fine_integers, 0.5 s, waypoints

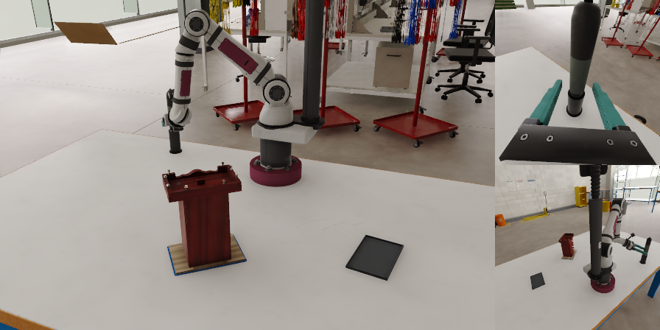R -54 -414 117, -70 -58 -41, -64 77 0, 60. Camera 1274 463 649, -83 -37 -41, -40 92 -2
-5393,-41383,11715,6880,-18985,4451,6000

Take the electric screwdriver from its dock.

-7421,-43185,11819,6894,-18958,4493,6037
